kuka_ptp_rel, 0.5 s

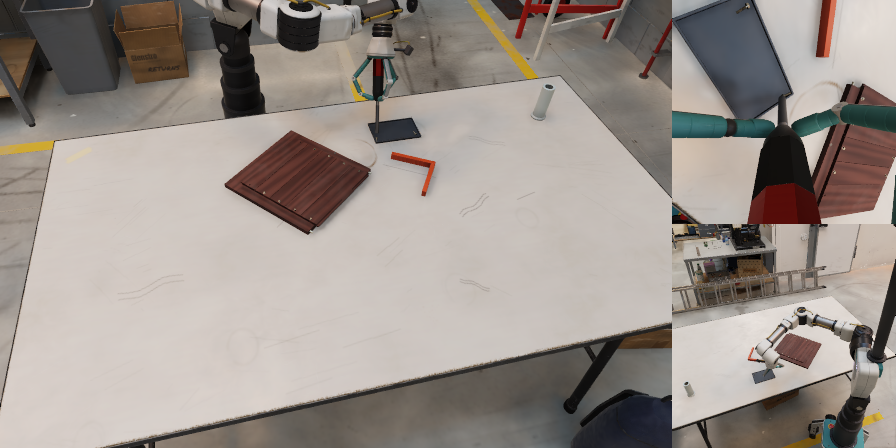R joints 94 25 -98 91 -111 105 -4, 568 -147 847, 15 -48 -87, -39 -83 39, 18, tips 0 -15 166, 13 7 166, -14 7 166. Torso joints 294. Base. Camera 903 -1390 1783, -23 61 -76, 93 36 1

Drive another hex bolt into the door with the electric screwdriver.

PTP_REL {A1 2.02, A2 -22.74, A3 -21.74, A4 -11.88, A5 2.26, A6 3.94, A7 24.50}
GRIP(3.1)
